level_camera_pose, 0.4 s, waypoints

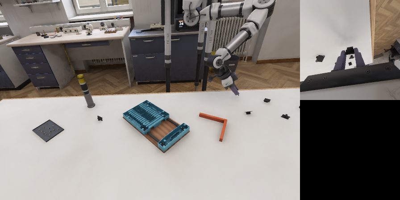R 442 521 758, 61 79 -8, 27 -11 96, 26. Base. Camera 573, -5 58 81, 100 8 0
R611630439561579492527489596026 B500500500

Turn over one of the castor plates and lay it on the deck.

R593628436527594521547469582000
